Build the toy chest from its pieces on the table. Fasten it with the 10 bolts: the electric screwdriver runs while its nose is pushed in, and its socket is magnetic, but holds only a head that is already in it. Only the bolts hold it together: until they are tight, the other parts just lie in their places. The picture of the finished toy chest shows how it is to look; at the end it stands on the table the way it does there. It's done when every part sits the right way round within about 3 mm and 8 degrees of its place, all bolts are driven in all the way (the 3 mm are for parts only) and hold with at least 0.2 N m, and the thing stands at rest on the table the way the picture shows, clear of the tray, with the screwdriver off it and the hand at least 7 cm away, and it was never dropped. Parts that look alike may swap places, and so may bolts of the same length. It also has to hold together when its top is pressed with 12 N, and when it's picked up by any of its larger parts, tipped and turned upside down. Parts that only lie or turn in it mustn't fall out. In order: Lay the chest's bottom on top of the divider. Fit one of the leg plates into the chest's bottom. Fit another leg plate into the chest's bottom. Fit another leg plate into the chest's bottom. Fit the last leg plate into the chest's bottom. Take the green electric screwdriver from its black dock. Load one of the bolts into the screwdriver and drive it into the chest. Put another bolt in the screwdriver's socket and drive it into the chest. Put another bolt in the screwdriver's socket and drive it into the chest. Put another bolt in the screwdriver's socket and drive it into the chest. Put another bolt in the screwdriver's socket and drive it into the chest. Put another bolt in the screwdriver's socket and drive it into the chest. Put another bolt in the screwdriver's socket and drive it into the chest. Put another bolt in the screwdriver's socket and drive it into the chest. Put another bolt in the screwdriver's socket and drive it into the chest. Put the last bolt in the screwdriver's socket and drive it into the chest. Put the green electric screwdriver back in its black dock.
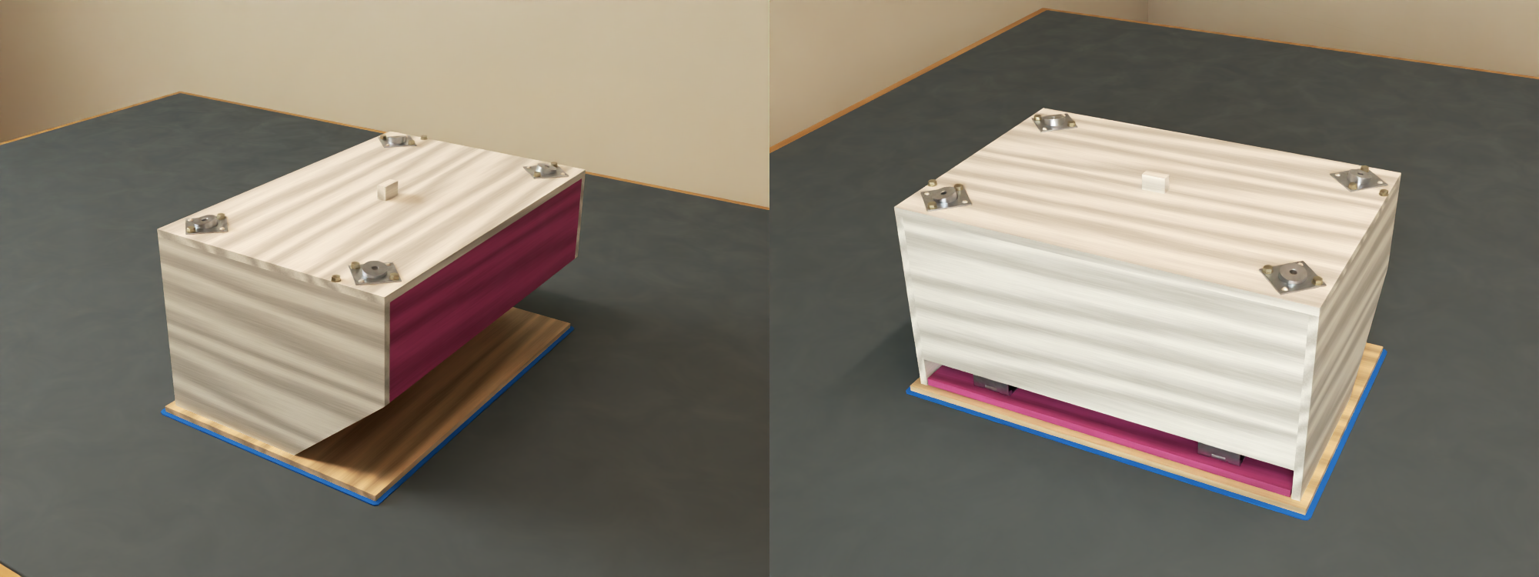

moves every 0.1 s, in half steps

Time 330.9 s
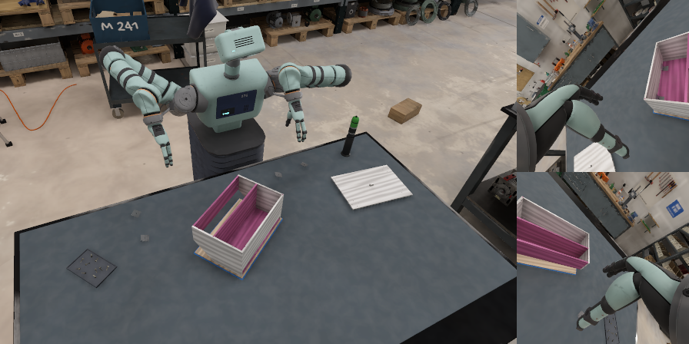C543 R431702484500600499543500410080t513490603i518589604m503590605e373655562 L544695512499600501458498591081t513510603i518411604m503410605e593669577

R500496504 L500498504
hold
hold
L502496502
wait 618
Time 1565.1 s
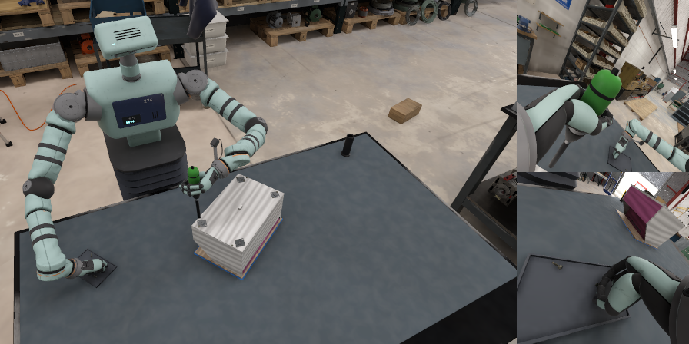C543 R373785418492598519592500539000t516534589i516545591m505538553e324726460 L451696439404526494493498600000t512466603i517461604m504463601e509708534

R500486502 L480500512488506492500
R500478502 L472504519482510488500
R502470504 L465510527478514484500
R506464502500502500500 L459512529474516483500
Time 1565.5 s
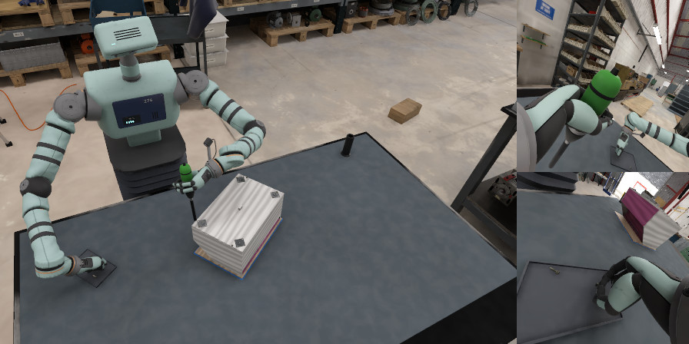C543 R373781418492598519592500538000t516535590i516545591m505538553e323724460 L444698443406534498502513599000t512466603i517461604m504463601e508711535

R512460500500504500500 L457512531472516483500
R514458500500506500500 L457512531472516483500
R516456500500506500500 L459510531472516483500
R518454500502506498500 L459510531474516483500
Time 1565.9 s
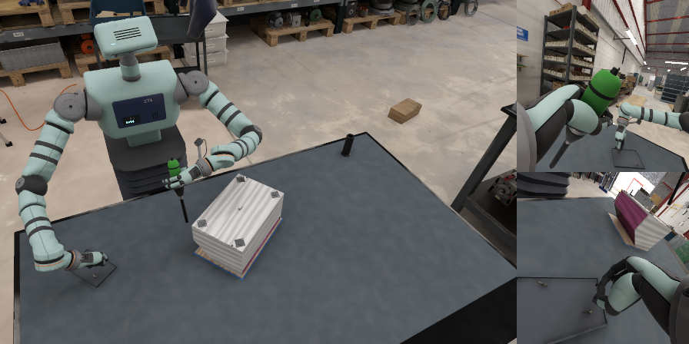C543 R377772417493598519594500535000t516535590i516545591m505538553e321722459 L435702449411546500516533593000t512466603i517461604m504463601e505718535

R520454498502506498500 L457512531474516481500
R520454498500506500500 L457510531472516481500
R520454500 L457508531472516483500
R520454500500504500500 L457508531472518483500
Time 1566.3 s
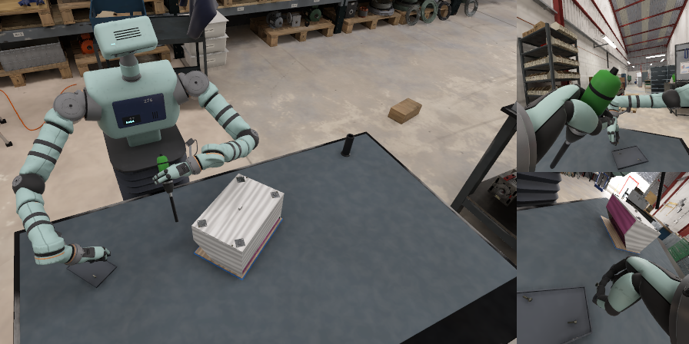C543 R381762416494598520595500531000t516535590i516545591m505538553e321718457 L425706456418557499532548581000t512466603i517461604m504463601e502722535

R520454498500506500500 L457508531472518483500
R520454500500506500500 L457510531474516481500
R518454500500506498500 L457512531474516481500
R518454500500506498500 L457510531472516483500
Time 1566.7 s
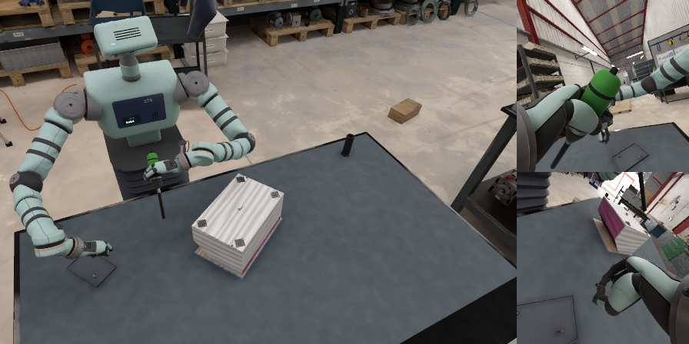C543 R386753415495598520596500526000t516535590i516545591m505538553e321714455 L416709462426568495549558565000t512466603i517461604m504463601e498726534

R518454500500506500500 L455510531472516483500
R518454500500506500500 L457510529472516483500
R518454500500506500500 L459510531472516483500
R520454498500506500500 L461510531474516481500
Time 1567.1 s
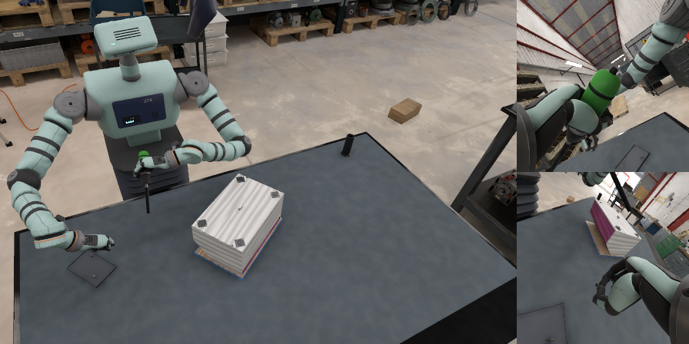C543 R390743414495598520598500522000t516535590i516545591m505538553e322710453 L406713468435575488564563545000t512466603i517461604m504463601e494729532

R520456500500506500500 L459510533474516481500
R520456500500506500500 L459510533472516483500
R520456500500506500500t501505497 L461510533472516483500
R518456500500506500500 L463510529476516485500e480510488
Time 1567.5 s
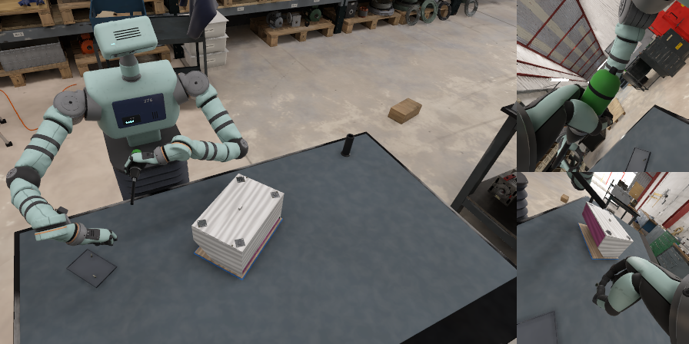C543 R394734413496598520599500517000t516535590i516545591m505538553e325705451 L397717474443579479576561523000t513466603i517461604m504463601e491730530

R518454498500506498500 L469510525480512486500
R518454498500506498500 L476508521484510488500
R518454500500506500500 L484502516488506492500
R520456502498506500500 L492498510494504496500
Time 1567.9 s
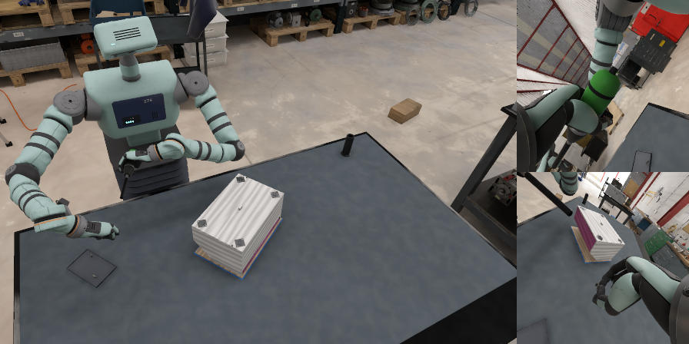C543 R398726412498598521599500513000t516535590i516545591m505538553e327700449 L393719477447581473581557513000t513466603i517461604m504463601e488731528

R518458500498506500500 L498496506498502498500
R518456500500506500500
R520454500
R520458500500504500500
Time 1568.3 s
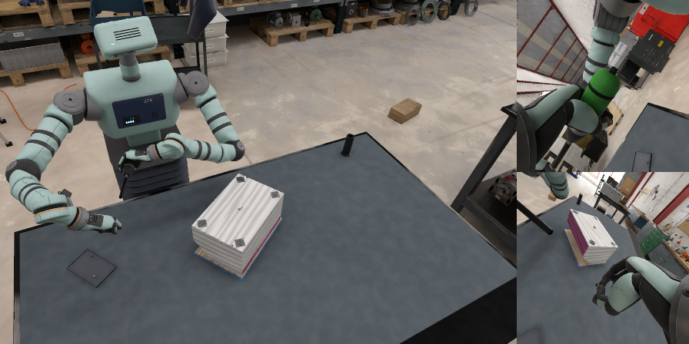C543 R402716411498598520600500509000t516535590i516545591m505538553e330695447 L392719478447581473582557511000t513466603i517461604m504463601e488731528

R516464502500506500500
R512472502i500496498
R508480502
R504488502
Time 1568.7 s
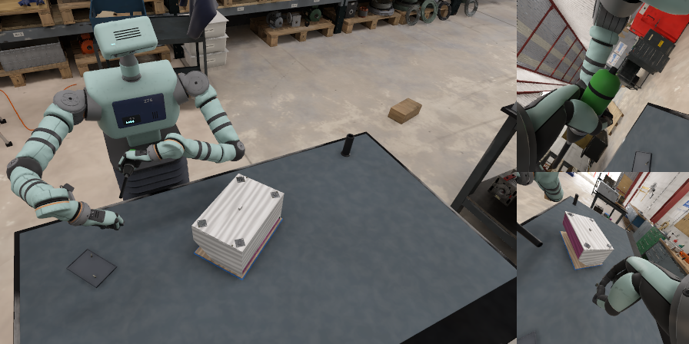C543 R405711411499598521600500507000t516535590i516545591m505538553e333692446 L393719478447581473582557511000t513466603i517461604m504463601e488731528

hold
R500496504498502500500
hold
R500496504500500500500
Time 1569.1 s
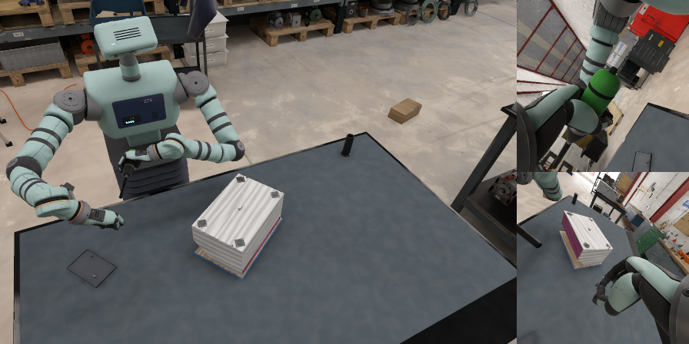C543 R405711411499598520600500506000t516535590i516545591m505538553e332691446 L393719478447581473581557511000t513466603i517461604m504463601e488731528

hold
hold
hold
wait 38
R500498508 L502498504498502500500
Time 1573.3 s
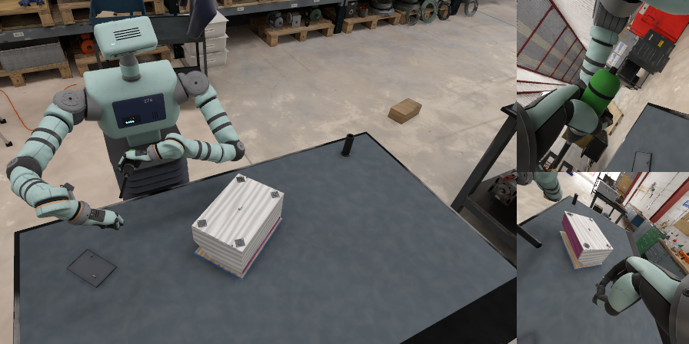C543 R405711411499598520600500506000t516535590i516545591m505538553e333691446 L393719478447581473581557511000t513466603i517461604m504463601e488731528

R498498516 L506500504494504500500
R499496526 L508500506492504498500
R499496534 L510500506492506498500
R497496538 L510500506494506500500
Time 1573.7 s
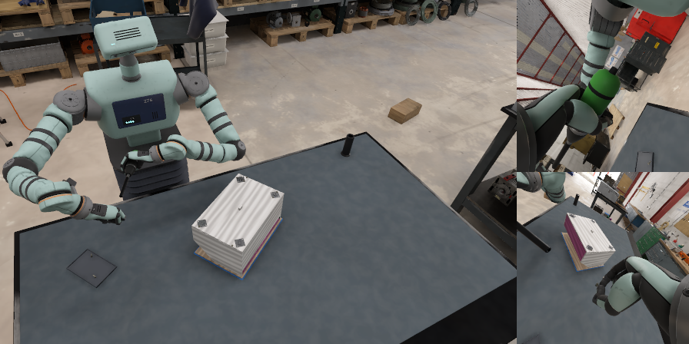C543 R405711415499598520600500506000t516535590i516545591m505538553e329693447 L394720478447580471582557506000t513466603i517461604m504463601e489732530

R497498538 L508500504496504500500
R497500540
R497498540
R497498540
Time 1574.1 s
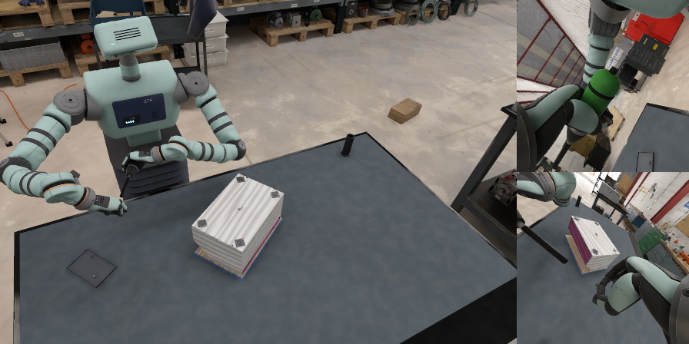C543 R404711424499598520600500506000t516535590i516545591m505538553e324694448 L395720478446579471582557503000t513466603i517461604m504463601e489732531

R497496540
R499496540
R499496538
R497498534
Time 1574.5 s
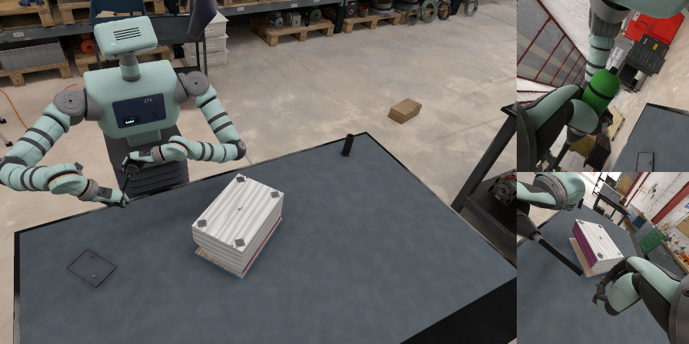C543 R403712432499598520600500506000t516535590i516545591m505538553e319695450 L395720478446579471582557503000t513466603i517461604m504463601e489732531

R497498530
R499496524
R500496518
R500498512
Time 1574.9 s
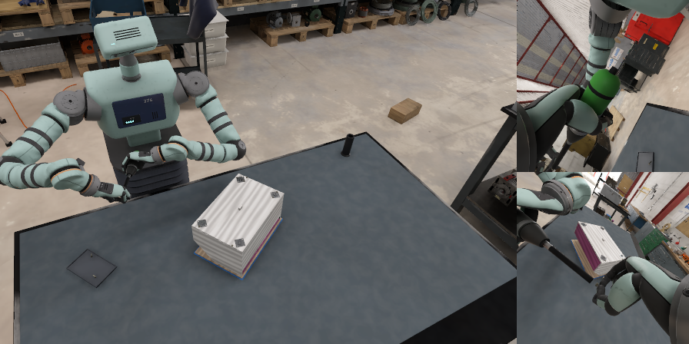C543 R403712437499598520600500506000t516535590i516545591m505538553e317695450 L395720478446579471582557503000t513466603i517461604m504463601e489732531

R500498508
hold
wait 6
Rt500505497
hold
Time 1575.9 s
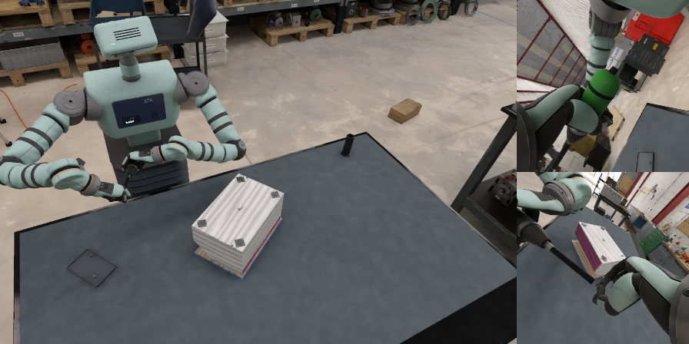C543 R403712437499598520600500506000t516535590i516545591m505538553e317695450 L395720478446579471582557503000t513466603i517461604m504463601e489732530

hold
hold
hold
hold
hold
hold
hold
Lt505481492
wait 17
R500496506
R500496510
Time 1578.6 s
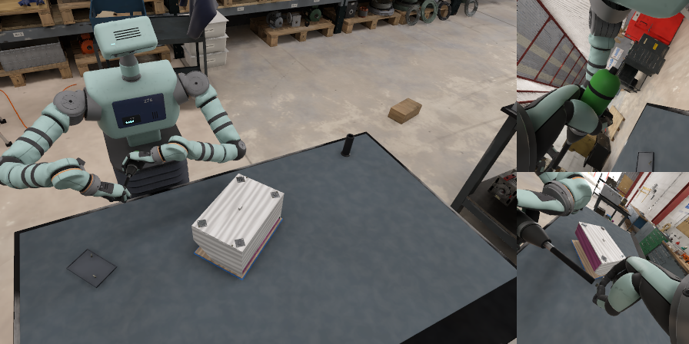C543 R403712437499598520600500506000t516535590i516545591m505538553e317695450 L395720478446579471582557503000t512466603i517461604m504463601e489732530

R500496510
R500496510
hold
R498498504
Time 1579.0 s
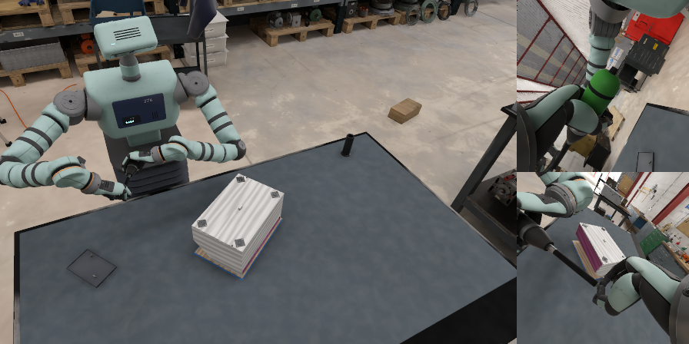C543 R403711439499598520600500506000t516535590i516545591m505538553e316695451 L395720478446579471582557503000t512466603i517461603m504463601e489732530

R498498504
R500496504
R502496502
hold
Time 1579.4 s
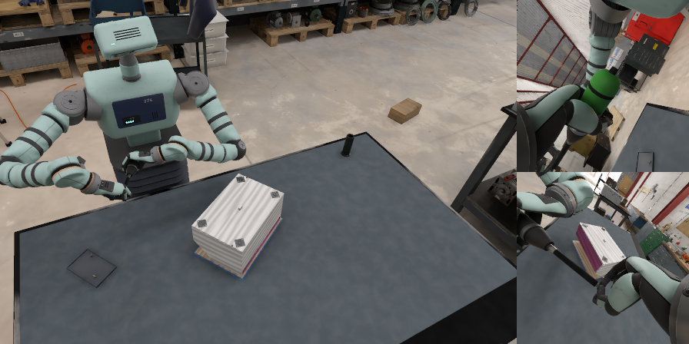C543 R403712439499598520600500506000t515535590i516545591m505538553e316695451 L395720478446579471582557503000t512466603i517461603m504463601e489732530

R502498504
R500496504500500496500
R498496504500500494500
R498498504500500492500
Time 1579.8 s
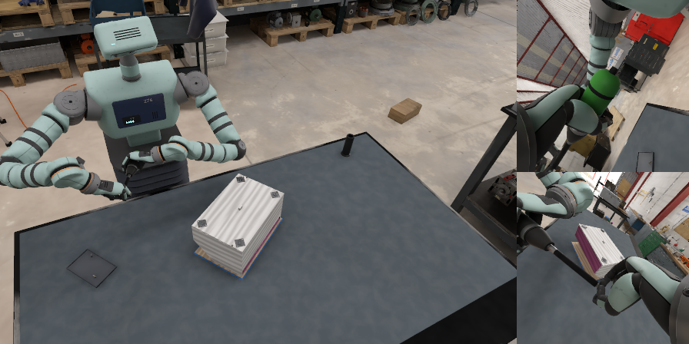C543 R403712439502598520600497506000t515535590i516545591m505538553e315696451 L395720478446579471582557503000t512466603i517461603m504463601e489732530

R498498502500500492500
R500496502500500494500e500518504
R502496504500500496500
R504496504500500502500
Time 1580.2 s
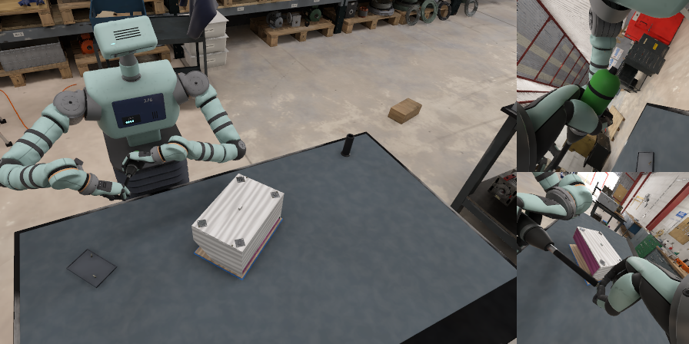C543 R403712439506598520600493506000t515535590i516545591m505538553e315699452 L395720478446579471582557503000t512466603i517461603m504463601e489732531

R502496504500500508500
R502496504500500512500
R500496504498500512500
R498498504498500510500
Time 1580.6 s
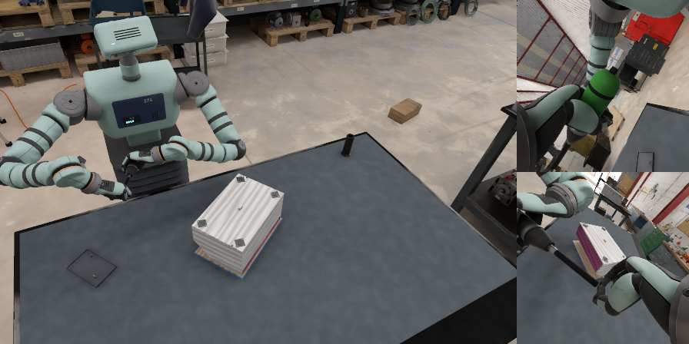C543 R403712439498598520600501506000t515535590i516545591m505538553e317696451 L395720478446579471582557503000t512466603i517461603m504463601e489732531

R500496504500500510500
R502496504500500512500
R502496504498500510500
R502496504498500500500
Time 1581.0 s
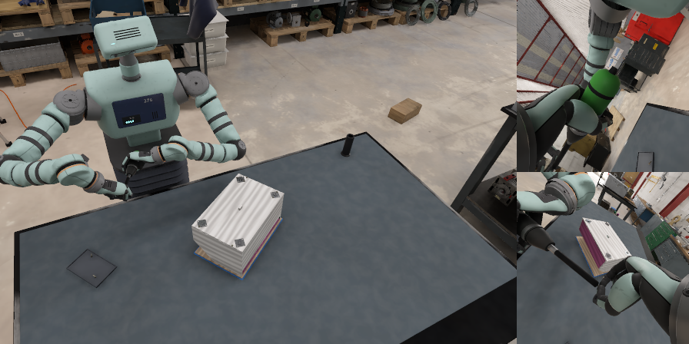C543 R403712439491598520600508506000t515535590i516545591m505538553e319693449 L395720478446579471582557503000t512466603i517461603m504463601e489732531

R502496504500500492500
R498498504500500488500
R496498502500500490500
R498496502500500494500
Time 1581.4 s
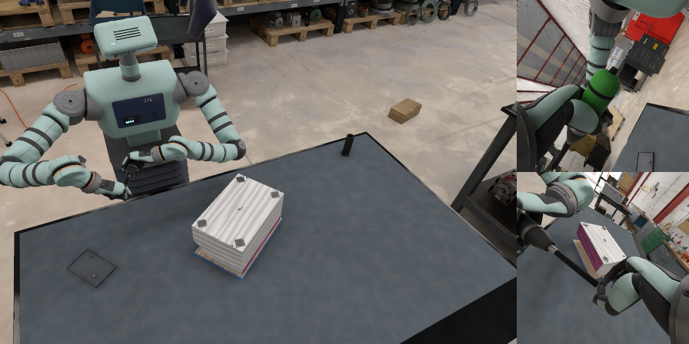C543 R403712439498598520600501506000t515535590i516545591m505538553e317695451 L395720478446579471582557503000t512466603i517461603m504463601e489732531

hold
hold
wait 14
Rt500503498i500498499
Rt499500500i500499500
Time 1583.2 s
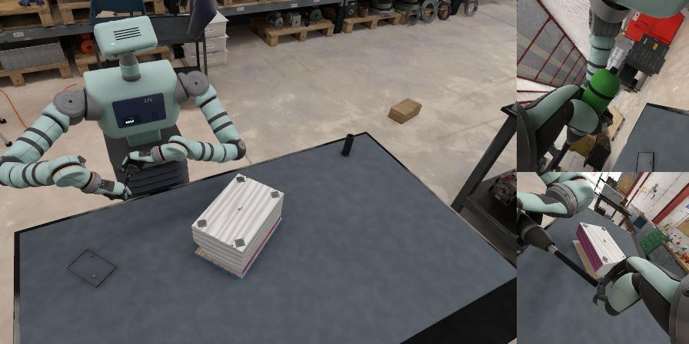C543 R403712439499598520600500506000t515535590i516545591m505538553e316696451 L395720478446579471582557503000t512466603i517461603m504463601e489732531

Rt500499500i500501500
Rt500498500i500502500
Rt500497500i499503500
Rt500495500i499505500m500499503
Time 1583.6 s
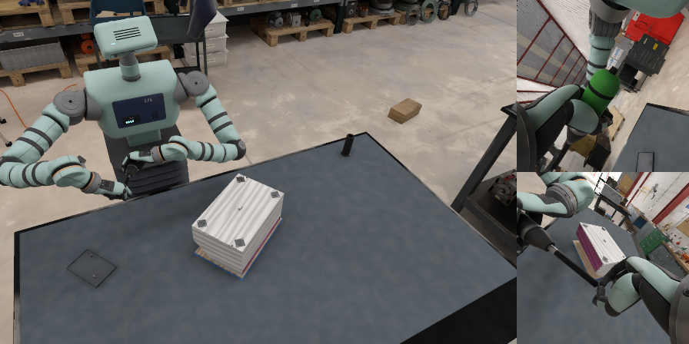C543 R403712439499598520600500506000t515533590i516547591m505538553e316696451 L395720478446579471582557503000t512466603i517461603m504463601e489732531

Rt500495500m500500505
Rt500496501m500500505
Ri500502501m500500505
Rm500499505
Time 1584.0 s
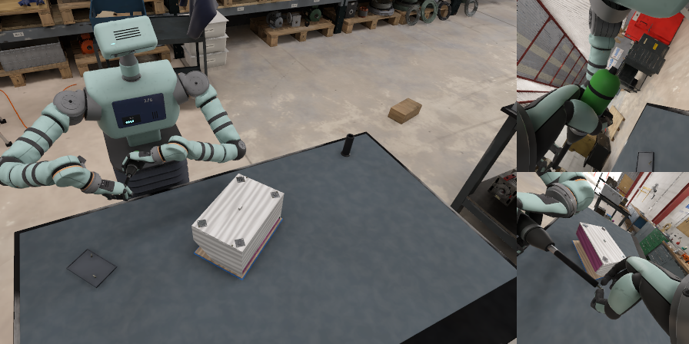C543 R403712439499598520600500506004t515528590i515551591m505537558e316696451 L395720478446579471582557503000t512466603i517461603m504463601e489732531

Rt500499500m500499503
Rm500500502
Rm500500502
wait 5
L500496506
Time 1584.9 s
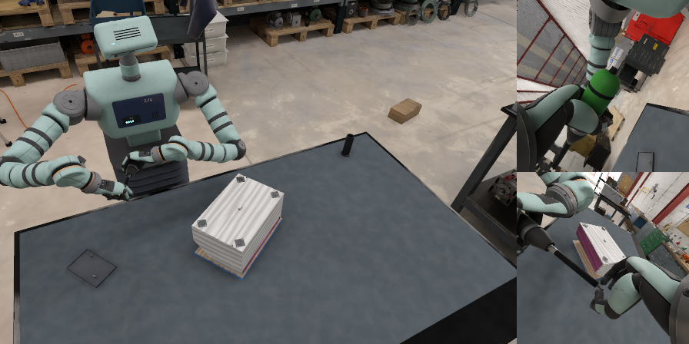C543 R403712439499598520600500506004t515527590i515552592m505536563e316696451 L395720478446579471582557503000t512466603i517461603m504463601e489732531

L500496510
L500496514
L502496520
L506494520504498502500
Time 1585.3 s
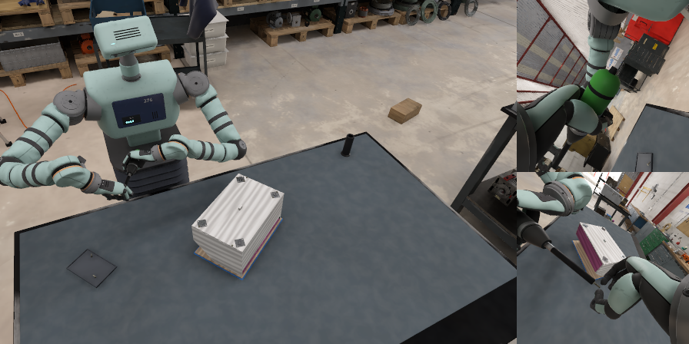C543 R403712439499598520600500506004t515527590i515552592m505536563e316696451 L395720480446579471582557503000t512466603i517461603m504463601e490733532

L512492516508496504500
L522488506516492510500
L534482493524488513500
L544476481530484517500
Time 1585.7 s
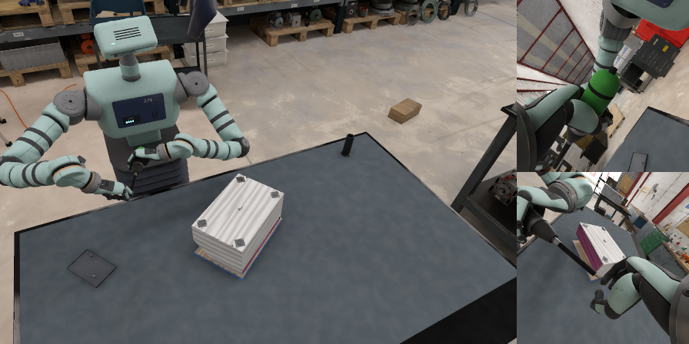C543 R403712439499598520600500506004t515527590i515552592m505536563e316696451 L400719481442578477577562516000t512466603i517461603m504463601e493732535

L551472471536480521500
L557472465539478523500
L559472463539478523500e518492514
L561472465541478523500
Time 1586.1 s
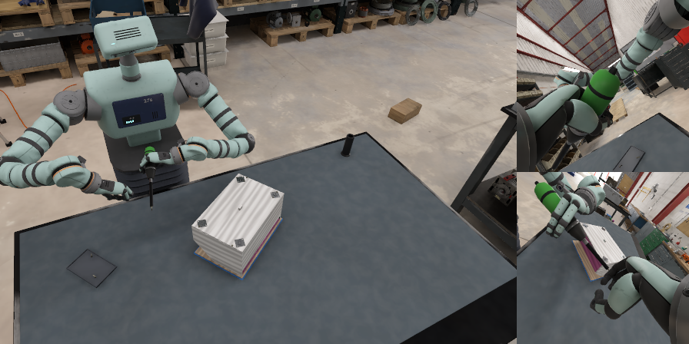C543 R403712439499598520600500506004t515527590i515552592m505536563e316696451 L412713473432572489561565545000t512466603i517461603m504463601e498730539

L559472469541478523500
L559470469541478523500
L559470467541476523500
L559470467539476523500
